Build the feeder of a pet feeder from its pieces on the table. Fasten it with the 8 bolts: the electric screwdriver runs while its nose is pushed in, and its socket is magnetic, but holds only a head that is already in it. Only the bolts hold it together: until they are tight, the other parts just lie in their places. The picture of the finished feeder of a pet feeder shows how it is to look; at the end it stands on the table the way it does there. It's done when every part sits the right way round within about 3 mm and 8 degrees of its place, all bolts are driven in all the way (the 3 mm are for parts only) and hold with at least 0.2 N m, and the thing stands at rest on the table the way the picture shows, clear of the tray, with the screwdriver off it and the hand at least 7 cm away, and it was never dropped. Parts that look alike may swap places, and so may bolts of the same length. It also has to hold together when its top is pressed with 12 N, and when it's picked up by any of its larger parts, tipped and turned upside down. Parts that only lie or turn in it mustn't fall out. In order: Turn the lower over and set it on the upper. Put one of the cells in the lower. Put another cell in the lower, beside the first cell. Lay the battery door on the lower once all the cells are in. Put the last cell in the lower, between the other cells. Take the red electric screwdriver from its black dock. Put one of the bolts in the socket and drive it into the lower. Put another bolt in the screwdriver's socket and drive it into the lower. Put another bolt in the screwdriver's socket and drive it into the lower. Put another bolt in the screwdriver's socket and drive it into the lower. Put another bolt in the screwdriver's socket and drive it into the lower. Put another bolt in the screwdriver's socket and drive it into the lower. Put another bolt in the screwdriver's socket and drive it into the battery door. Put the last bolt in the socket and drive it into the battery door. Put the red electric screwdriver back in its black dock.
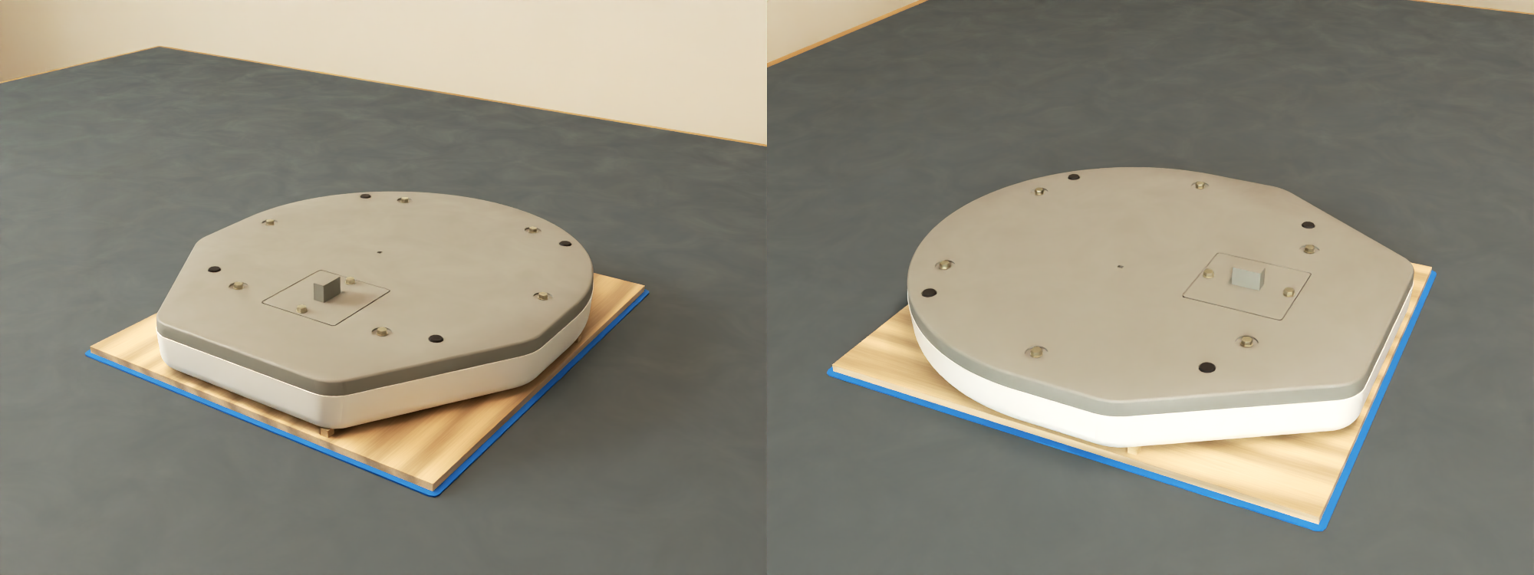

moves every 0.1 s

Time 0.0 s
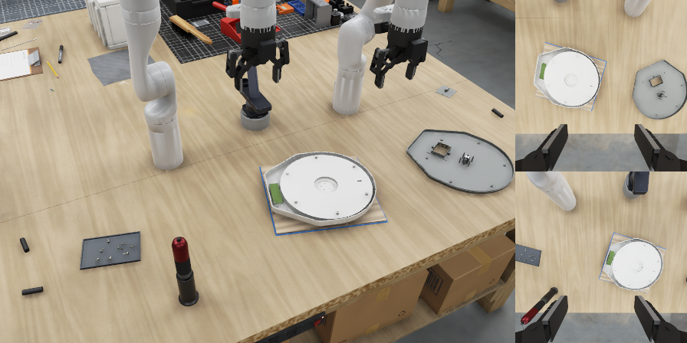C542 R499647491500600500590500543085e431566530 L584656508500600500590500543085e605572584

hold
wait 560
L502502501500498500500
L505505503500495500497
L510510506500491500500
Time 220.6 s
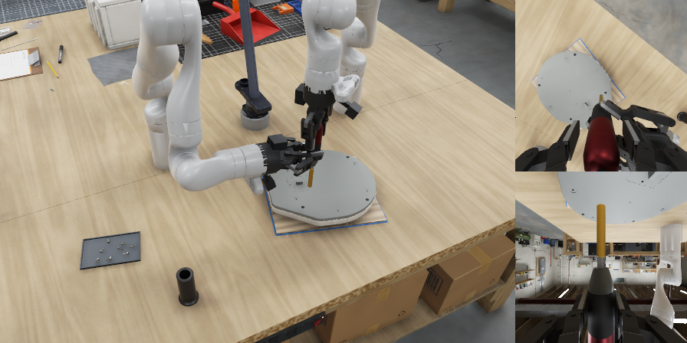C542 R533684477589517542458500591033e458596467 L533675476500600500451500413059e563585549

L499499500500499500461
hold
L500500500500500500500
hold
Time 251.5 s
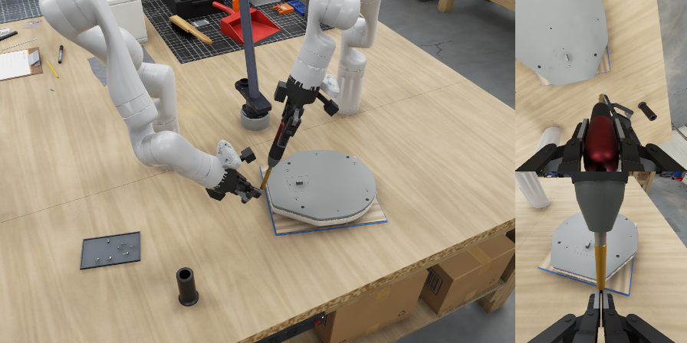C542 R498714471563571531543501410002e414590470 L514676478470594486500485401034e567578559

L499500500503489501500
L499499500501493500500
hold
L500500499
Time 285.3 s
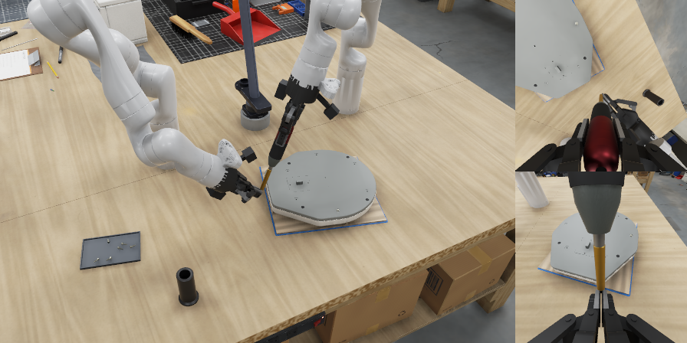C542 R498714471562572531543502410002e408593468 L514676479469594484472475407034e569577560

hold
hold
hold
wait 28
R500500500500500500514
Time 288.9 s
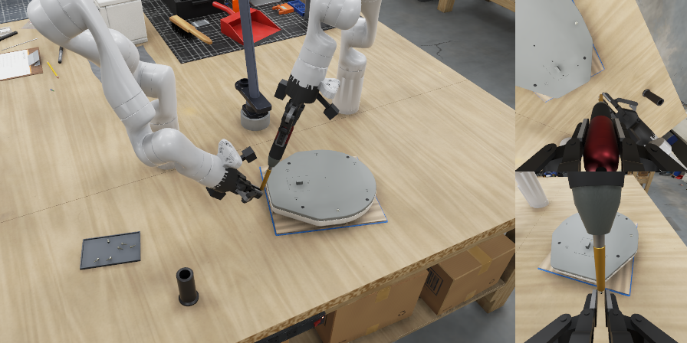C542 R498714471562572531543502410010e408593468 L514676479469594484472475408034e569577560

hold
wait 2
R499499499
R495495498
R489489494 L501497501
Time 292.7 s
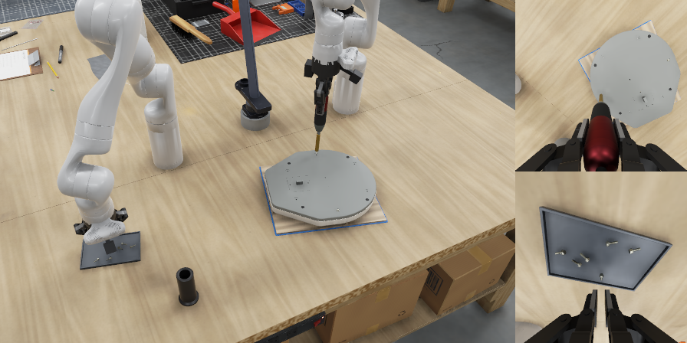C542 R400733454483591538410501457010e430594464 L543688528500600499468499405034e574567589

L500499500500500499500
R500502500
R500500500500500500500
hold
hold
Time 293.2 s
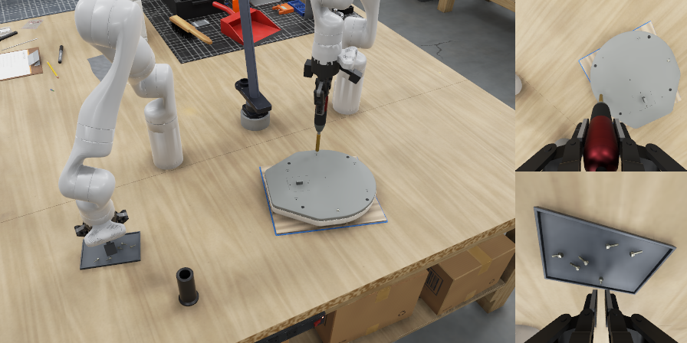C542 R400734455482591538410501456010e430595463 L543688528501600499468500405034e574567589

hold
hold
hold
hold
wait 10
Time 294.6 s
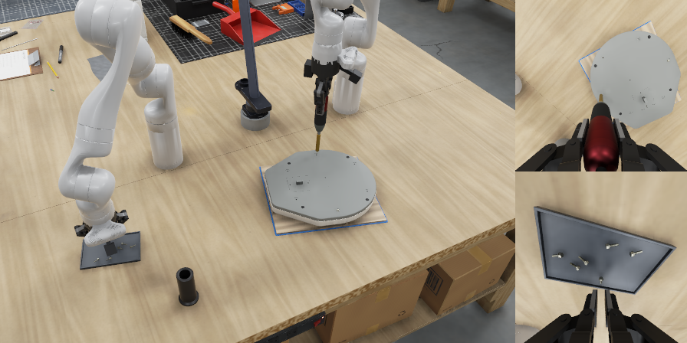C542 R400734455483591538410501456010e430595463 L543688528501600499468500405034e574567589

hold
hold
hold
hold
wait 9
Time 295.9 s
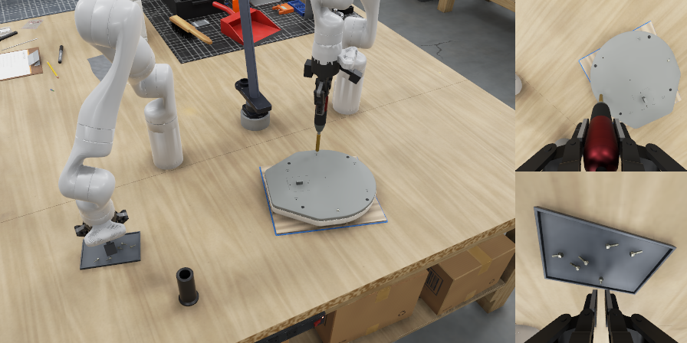C542 R400734455483591538410501456010e430595463 L543688528501600499468500405034e574567589

hold
hold
hold
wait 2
L500500500
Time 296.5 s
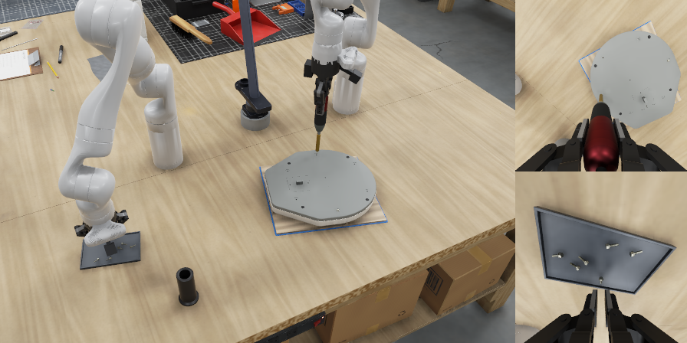C542 R400734455483591538410501456010e430595463 L543688528501600499468500405034e574567589

R501504499 L499501499
R502509499500500501500 L499502499
R501510500 L499502499
R500508500500500501490
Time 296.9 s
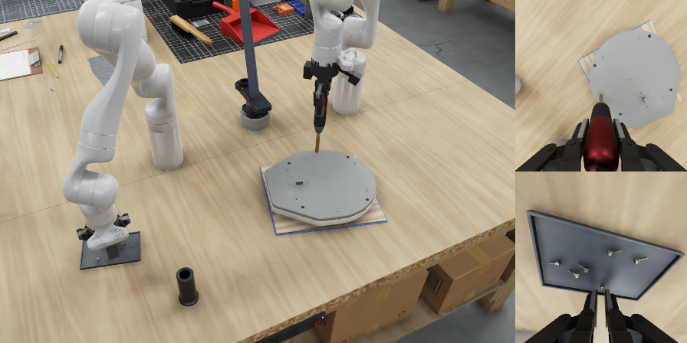C542 R401737454482590539410500456010e431597461 L543689528501600499468500405034e574568588

L500501500
L500501500
hold
hold
hold
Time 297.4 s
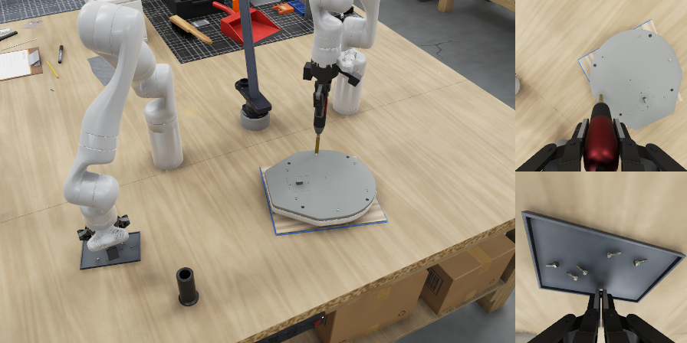C542 R401738454481590538410500457002e431597460 L543690528501600499468500405034e573568588

hold
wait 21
R500495500 L500500500
R500489500 L500501500
R505478500500498498500 L500503500
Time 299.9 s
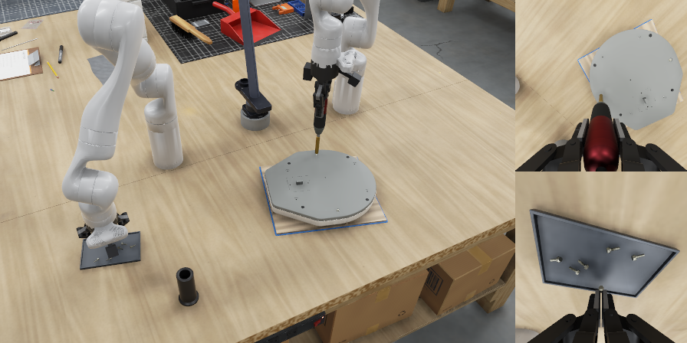C542 R401734454481590538410500456002e431596462 L543690528501600499468500405034e573568587

R511472502501495495500 L500503500
R521475503501492492500 L500503500
R530484506502489489500 L500504500
R535491507502487487500 L500505500
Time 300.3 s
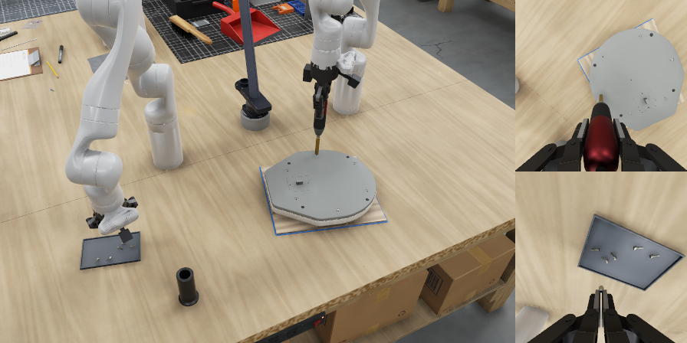C542 R411725456488592538418512445002e430588470 L543691528502600500468500405034e573568587

R534495506501487486500 L500505501
R534496506501487486500 L499505501
R534496507500487486500
R535496506499486486500 L500504500
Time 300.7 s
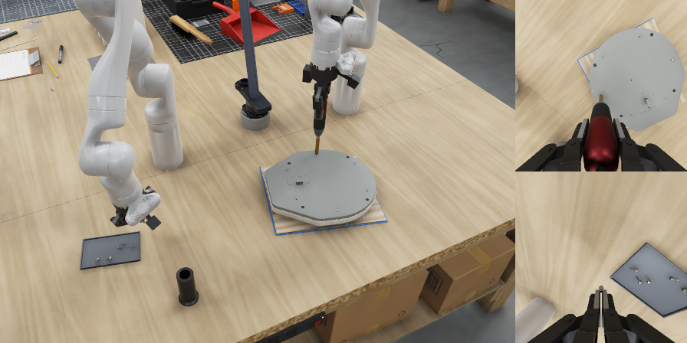C542 R425723459499593536434527430002e427585475 L543691528502600500468500405034e573568586

R534497506499486486500
R535497506499487487500
R535496506498487487500
R536495506498487487500 L500504501
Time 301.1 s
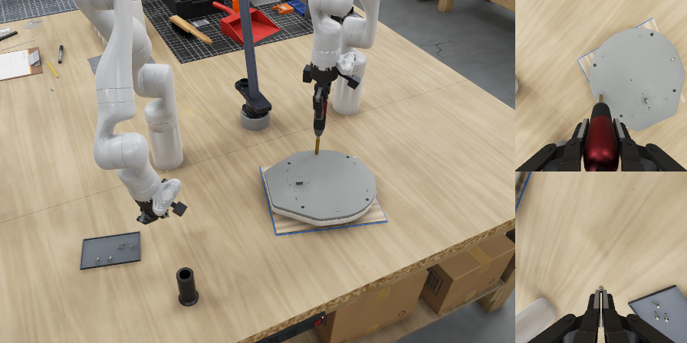C542 R440722461509593535456535417002e425583478 L543691528502600500468500405034e573568586

R535496507498487487500
R535497507497487486500
R535496506496487486500
R535496506495487487500 L500504500
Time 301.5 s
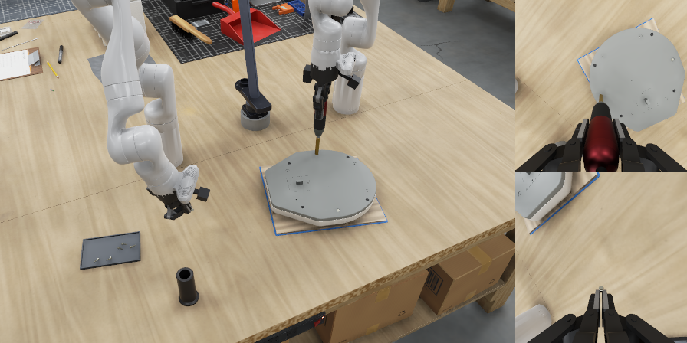C542 R455720463520592533480537409002e422582479 L543692528502600499468500405034e573568586

R535496506495487487500e498498503
R534495507495487487500
R533494506495487487500
R533495506494487488500
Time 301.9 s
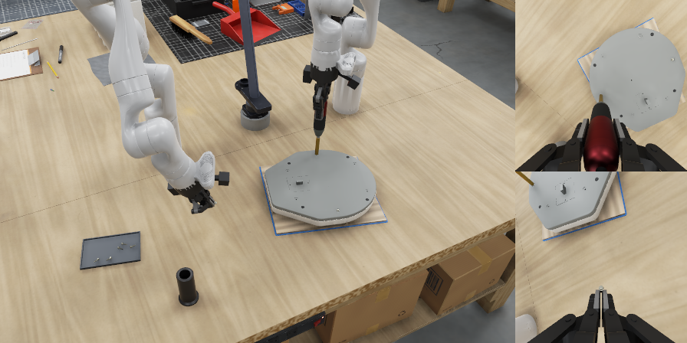C542 R469718466530590531504531405002e421582480 L543692528502600500468500405034e573568586

R533495505493487488500
R533495506493487488500 L499504500
R533496506493488488500
R533496506493488487500
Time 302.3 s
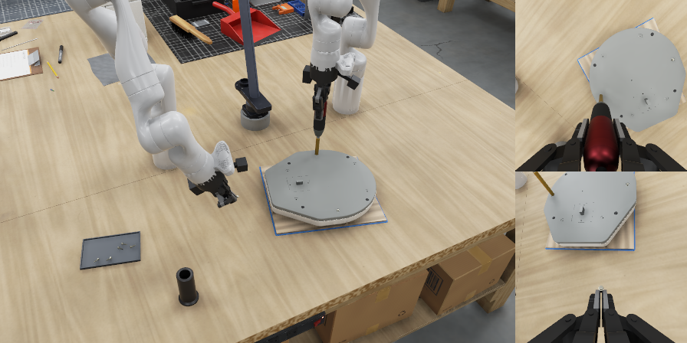C542 R484716468539588528526518405002e419583479 L543692528502600500468500405034e573568586

R533495506492488488500
R531495505492489489500 L500504501
R527496505493491491500
R519497503495494493500
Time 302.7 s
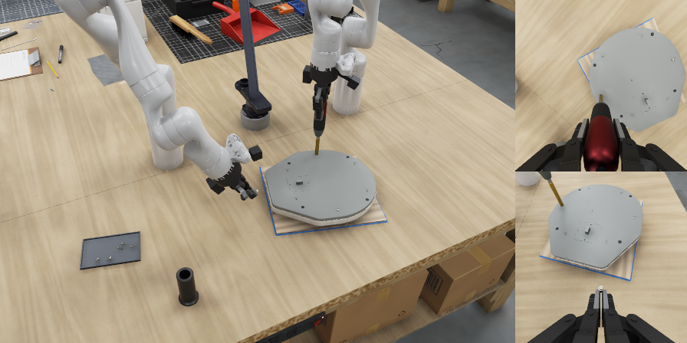C542 R496714471547584525542503410002e417585476 L543692528502600500468500405034e573568586

R512498502497496495500 L500504500
R506499500
hold
hold
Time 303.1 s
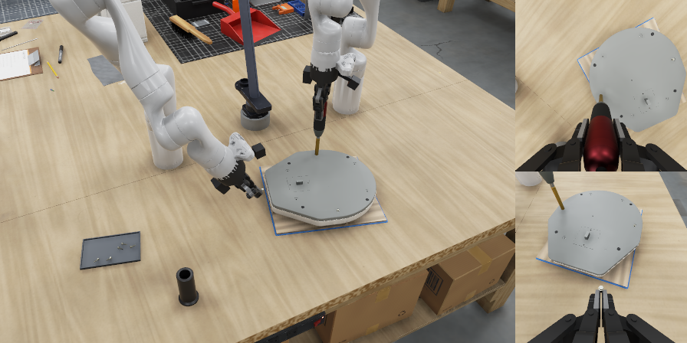C542 R498714471550583525545500411002e416586475 L543692528502600500468500405034e573568586

R500500500499500500500 L500504500
hold
hold
hold
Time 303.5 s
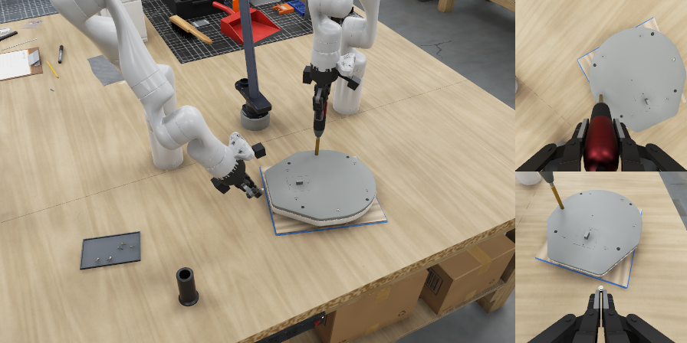C542 R498714471550583524545499411002e416586475 L543692528502600500468500405034e573568586

L500504500
hold
hold
hold
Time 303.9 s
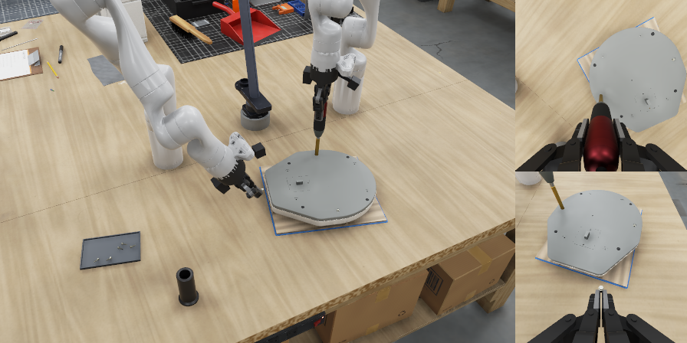C542 R498714471550583524545499411002e416586475 L543692528502600500468500405034e573568585

hold
L500504501
hold
hold
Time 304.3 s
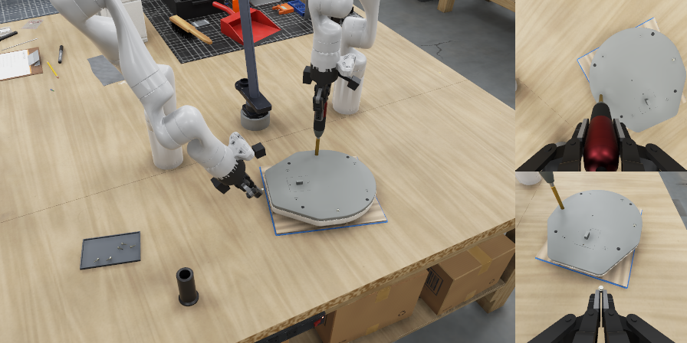C542 R498714471550583524545499411002e416586475 L543692528502600499468500405034e573568586

hold
hold
L500504500
hold
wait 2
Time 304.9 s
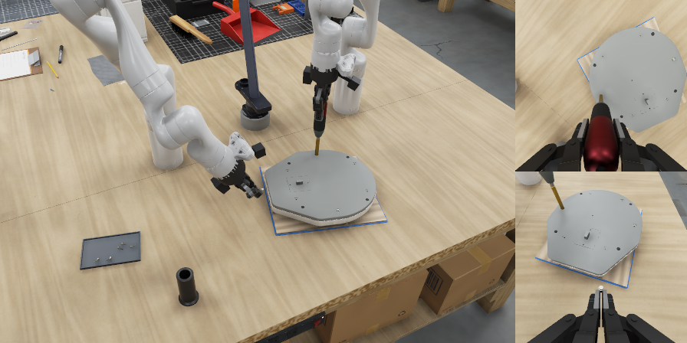C542 R498714471550583524545499411002e416586475 L543693528502600500468500405034e573568586

hold
L500501500
L500498501
L500494501
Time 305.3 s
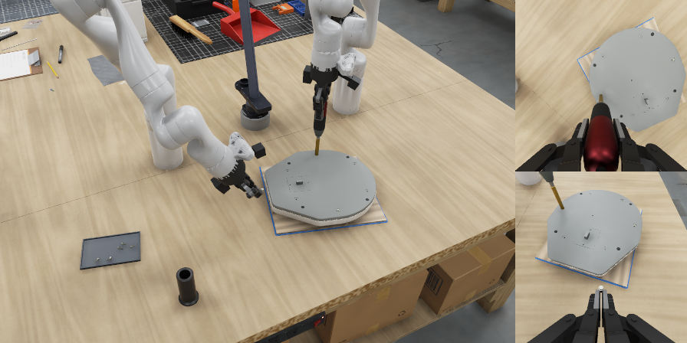C542 R498714471550583524545499411002e416586475 L543692528502600500468500405034e573568586

L500490501
L499482500
L499478500
L500482500
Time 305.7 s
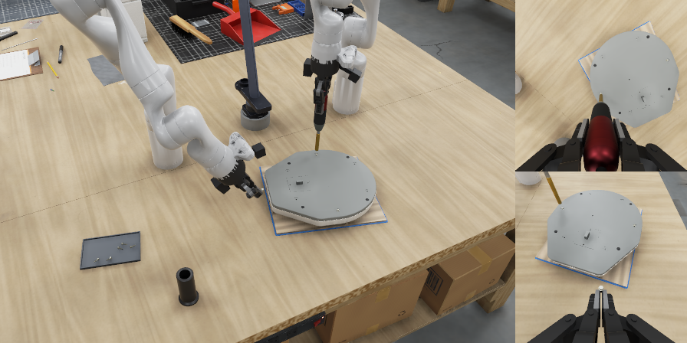C542 R498714471550583524545499411002e416586475 L543686528501600499468499405034e574567590

L500486500
L500492500
hold
hold
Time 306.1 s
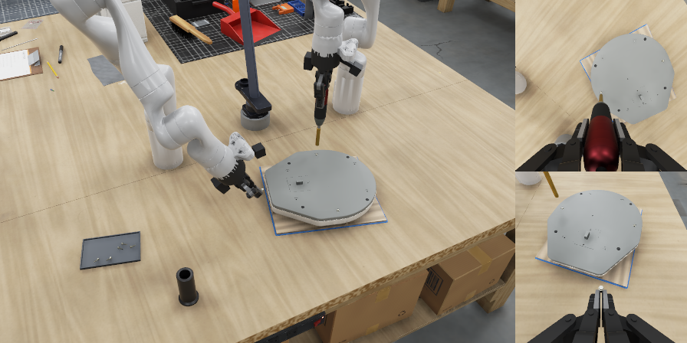C542 R498714471550583524545499411002e416586475 L543682528501600499468500405034e575567592

hold
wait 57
L500499499
L499498496500501501500
L496496491500503502500
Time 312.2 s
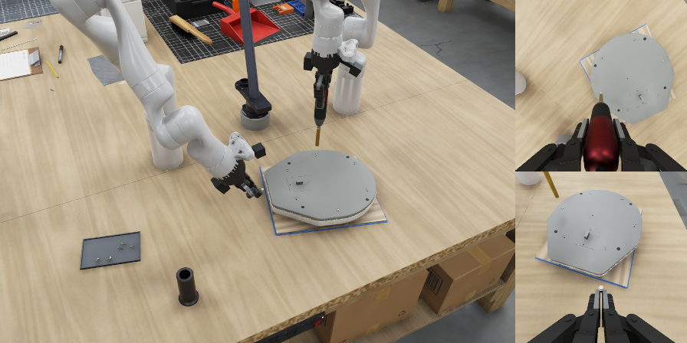C542 R498714471549583524545499411002e416586475 L543682528501600499467500406034e575567591

L492494483499506503500
L487492475497508504500
L482490466496511506500
L478487460495513507500
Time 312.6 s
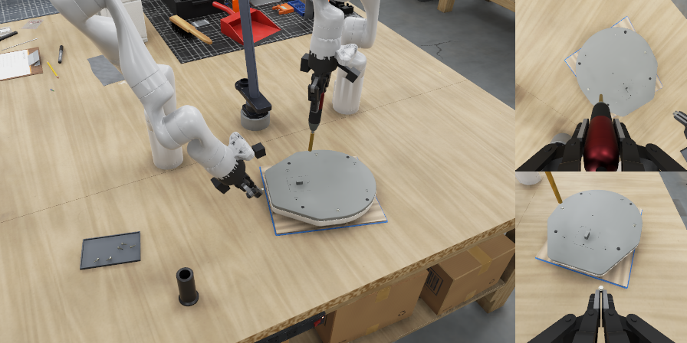C542 R498714471549583524545499411002e416586475 L538679518495600496456494410034e574568586

L477486456495515508500
L477486455494515508500
L478486454493515507500
L476486456492515507500
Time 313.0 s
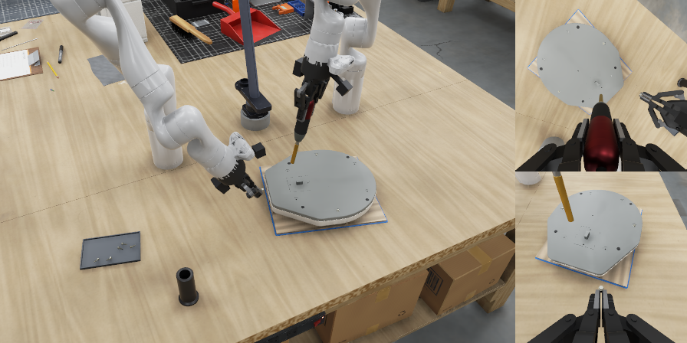C542 R498714471549584524545499411002e416586475 L528674499483598491439482423034e573571574

L477488457492515507500e504510472
L478490458492514507500
L481496464493511506500
L483503473495508504500
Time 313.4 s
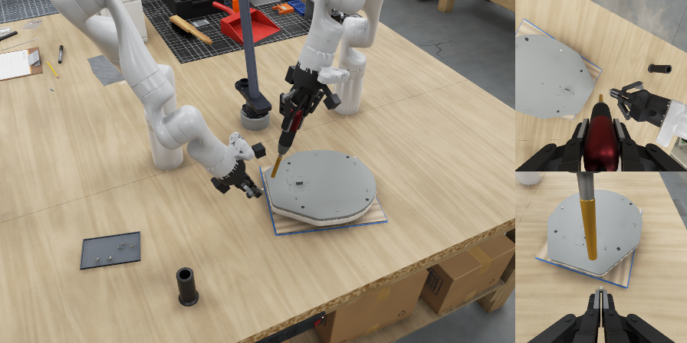C542 R498714471549584524545499411002e416586475 L518670482472595486427469439034e573576563

L488509485497504502500
L492510493
hold
L499502500
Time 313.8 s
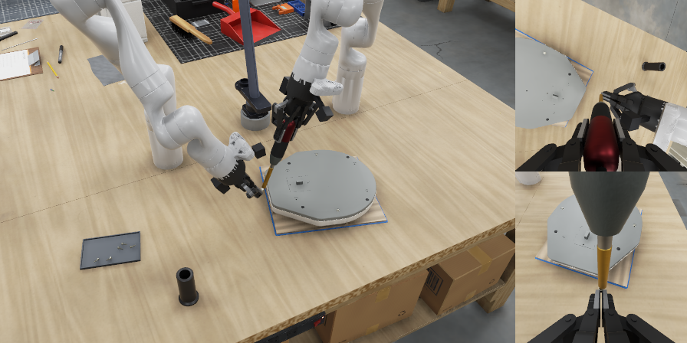C542 R498714471550583524545499411002e416586475 L515674478470594485425467442034e572578558

R499499500
hold
hold
hold
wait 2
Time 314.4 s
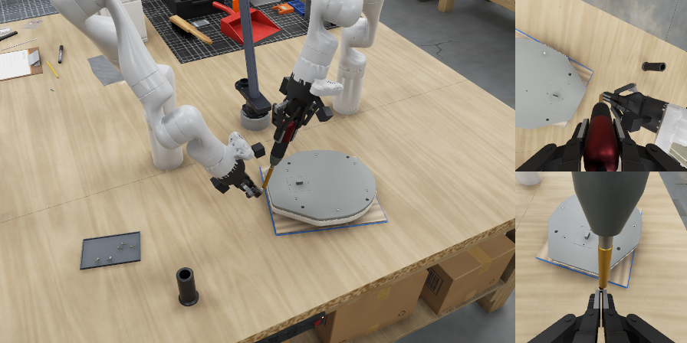C542 R498714471550583524545499411002e416586476 L515674478470594485426467442034e573578558

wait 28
L499499500
L498501500
L496502500
L497503501
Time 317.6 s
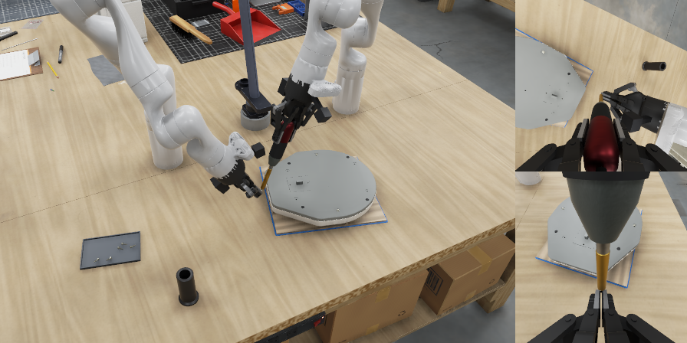C542 R498714471549583524545499411002e416586476 L514675478470594485426467442034e572578558

L498502500
L499501500
L498500500
L499500500
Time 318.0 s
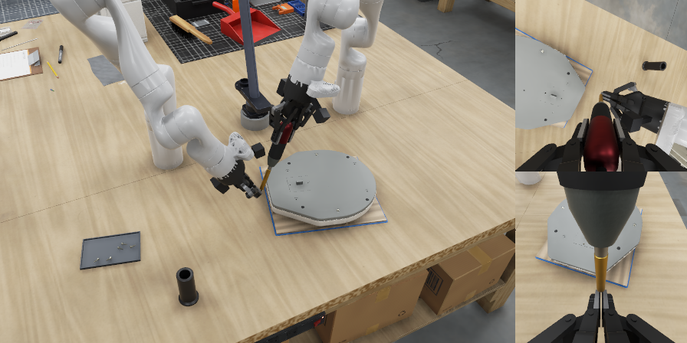C542 R498714471549584524545500410002e416586476 L513675478470594485425467442034e572578558

L500500499
hold
L502501499
hold
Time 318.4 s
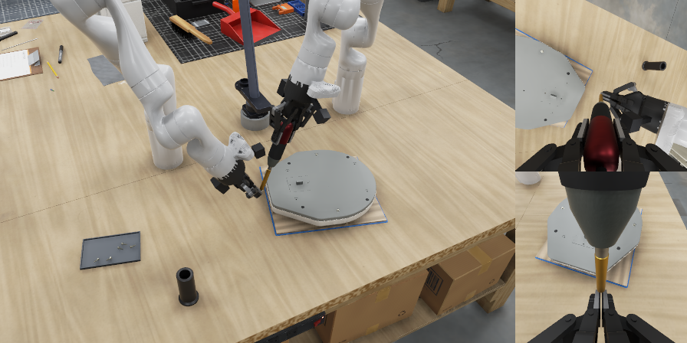C542 R498714471549584524545500410002e416586476 L513675478470594485426467442034e572578557

L502501500
L501501501
L501501502
L499501502
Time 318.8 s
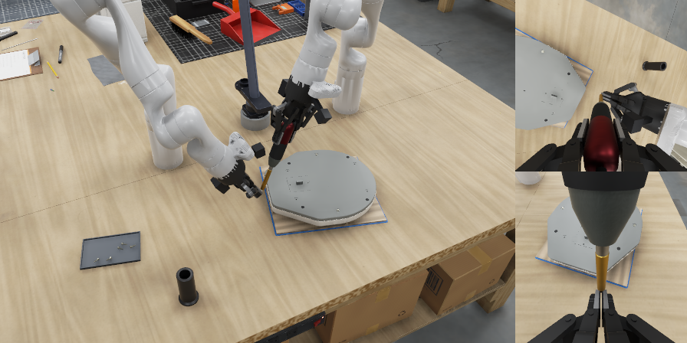C542 R498714471549584524545500411002e416586476 L514676478469594485426466442034e572578558

L498500501
L497499500500501500500
L497499499500499501500
L499500499502494502500
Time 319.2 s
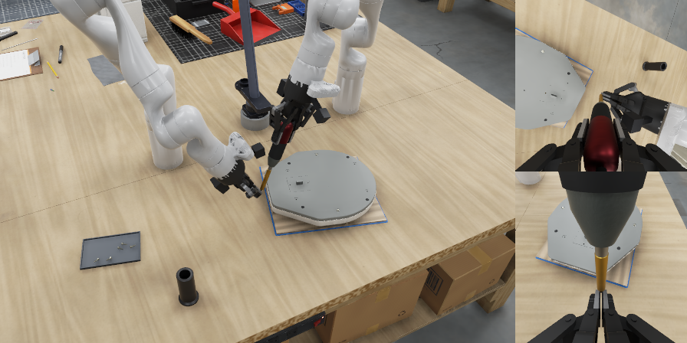C542 R498714471549584524545500411002e416585476 L513676478470594484426467441034e572578558

R501500500 L500500499504490503500
L500500499504487503500
L500499500503487503500
hold
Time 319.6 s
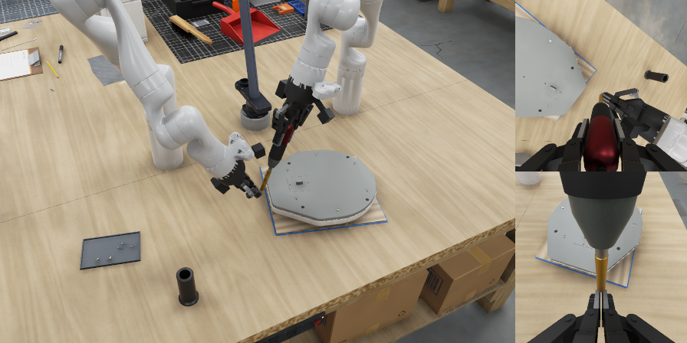C542 R498714471549583524545500411002e416586475 L513676478470594484439468427034e571578558

hold
L500498500500500501500
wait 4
R500500500
hold
hold
hold
